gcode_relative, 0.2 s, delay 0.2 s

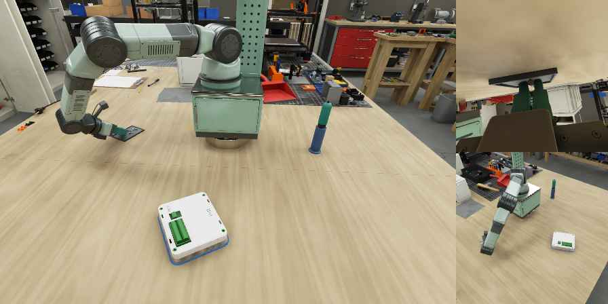R 20 -452 23, -72 38 -58, -46 -89 0, 9. Camera 887 24 534, -82 -2 -57, -4 100 2

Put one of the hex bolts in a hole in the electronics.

G91 G1 X0.0 Y0.1 Z9.4 A0.0 B0.0 C0.0 S6.0
